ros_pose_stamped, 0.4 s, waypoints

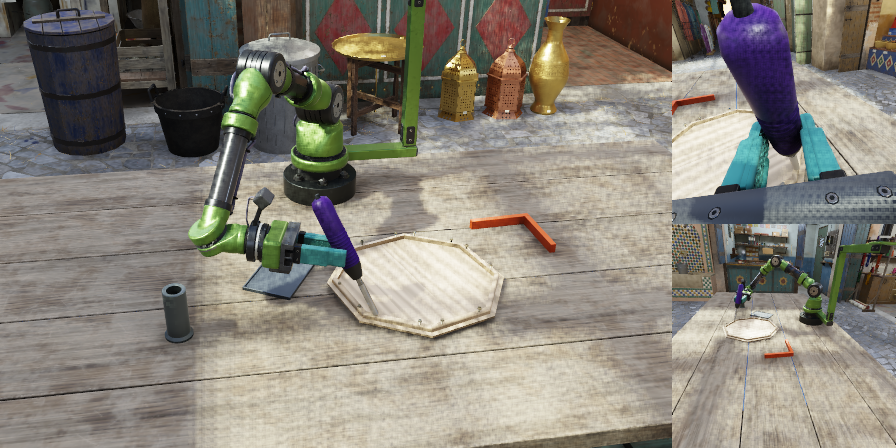R 489 -35 894, 25 96 -9, 96 -24 12, 33. Camera 1481 -205 1527, -86 14 -50, 16 99 1
pose: {position: {x: 0.4888, y: -0.0349, z: 0.8940}, orientation: {x: -0.554, y: -0.487, z: -0.559, w: 0.379}}
gripper: {position: 0.0335}

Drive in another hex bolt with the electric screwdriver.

pose: {position: {x: 0.4903, y: -0.0325, z: 0.9091}, orientation: {x: -0.554, y: -0.485, z: -0.557, w: 0.383}}
gripper: {position: 0.0005}
